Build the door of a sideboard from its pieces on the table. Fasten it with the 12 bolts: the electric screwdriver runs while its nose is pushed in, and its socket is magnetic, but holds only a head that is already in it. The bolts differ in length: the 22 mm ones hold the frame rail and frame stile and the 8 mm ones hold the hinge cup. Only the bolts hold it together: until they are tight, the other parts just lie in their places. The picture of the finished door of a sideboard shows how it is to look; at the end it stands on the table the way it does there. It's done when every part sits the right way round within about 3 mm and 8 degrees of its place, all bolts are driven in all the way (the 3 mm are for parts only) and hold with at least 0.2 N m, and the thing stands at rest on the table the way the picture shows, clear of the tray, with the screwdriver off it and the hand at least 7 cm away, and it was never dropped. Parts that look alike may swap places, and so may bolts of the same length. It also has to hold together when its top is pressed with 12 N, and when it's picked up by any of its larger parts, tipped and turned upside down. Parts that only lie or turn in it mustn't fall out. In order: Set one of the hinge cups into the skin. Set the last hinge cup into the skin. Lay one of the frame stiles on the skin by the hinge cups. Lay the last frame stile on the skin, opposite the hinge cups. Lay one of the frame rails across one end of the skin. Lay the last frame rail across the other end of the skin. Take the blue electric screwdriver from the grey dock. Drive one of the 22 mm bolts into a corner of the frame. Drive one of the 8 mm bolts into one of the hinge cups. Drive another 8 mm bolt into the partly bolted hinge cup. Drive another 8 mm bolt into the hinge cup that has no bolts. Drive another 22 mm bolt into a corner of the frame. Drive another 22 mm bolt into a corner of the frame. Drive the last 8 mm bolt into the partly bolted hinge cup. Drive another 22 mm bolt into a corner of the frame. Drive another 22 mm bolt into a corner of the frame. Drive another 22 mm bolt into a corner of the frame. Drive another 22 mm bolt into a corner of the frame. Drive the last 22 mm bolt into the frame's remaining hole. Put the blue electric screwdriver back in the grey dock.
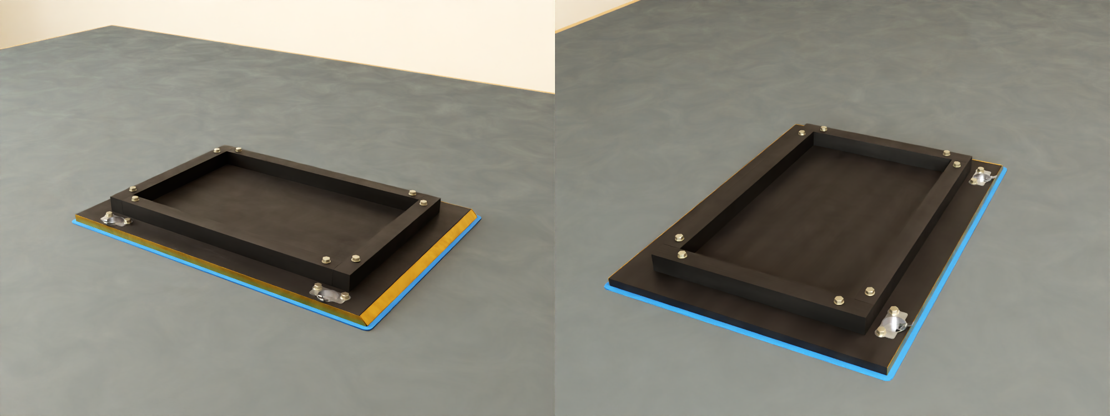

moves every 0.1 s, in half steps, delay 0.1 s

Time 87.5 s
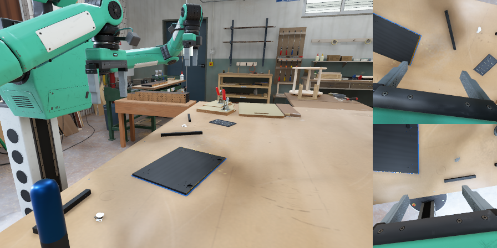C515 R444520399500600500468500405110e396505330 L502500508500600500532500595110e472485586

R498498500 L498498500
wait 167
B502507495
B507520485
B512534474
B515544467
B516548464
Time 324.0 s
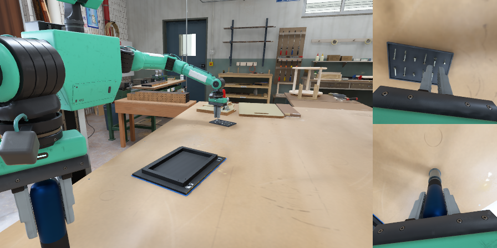C515 R446551314500600500421500438035e356494340 L548583595501600500427501569012e469497635

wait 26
L498500500
R498492500 L498506498
R498484500 L498512498500498500500
R498470500 L498524500
R500454502 L496534501500496500500
R500440502 L496528499
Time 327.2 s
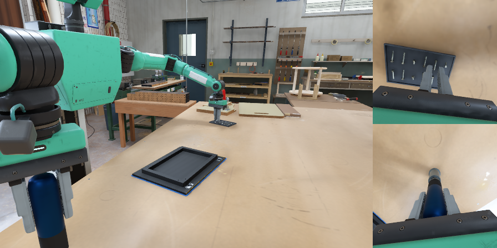C515 R446548314500600500421500438035e356493340 L548588595501600500427500568012e470498634

R498432502 L498514500
R496428501e508474502 L498504500
R498428502 Le507502495
R499434504e512480500 L498500502
R499448504
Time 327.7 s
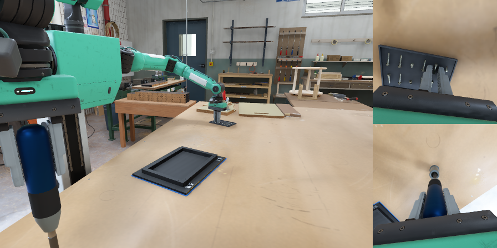C515 R446529314500600500421500438035e357487340 L548590594501600500426500567012e471500633

R496470501
R498476500
hold
hold
hold
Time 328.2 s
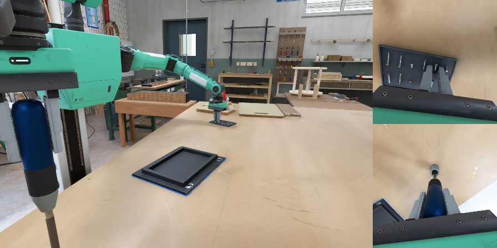C515 R446524314500600500421500438035e358485341 L548591595501600500426500567012e471498633

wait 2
R498494502
L498500500500500500496
hold
L498500500500500500497
hold
L498500500500500500497
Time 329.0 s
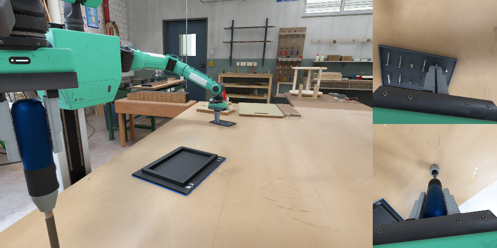C515 R446523314500600500421500438035e358485341 L548591595500600500426500567002e471498633

hold
hold
hold
hold
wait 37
R499496506 L500496502
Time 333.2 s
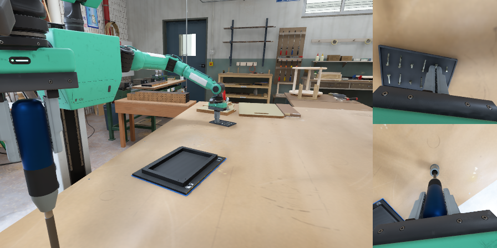C515 R446523314500600500421500438035e358485341 L548591595500600500426500567002e471498633

R501496516 L500490500
R504496533 L498480500
R506494552 L496468497
R510494573 L485464483496504507500
R514496593 L467470459492508519500
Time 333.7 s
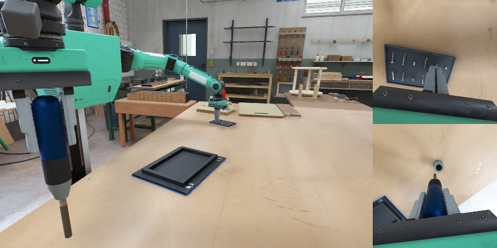C515 R448523323500600499421500439035e357485340 L547586594500600500426500567002e470498634

R518498604 L452480435490510529500
R518496606e522492502 L443486419487512536500
R517494607 L436490412484514540500
R515492607 L434492411482514537500
R517490607 L435494409480512537500e539514467
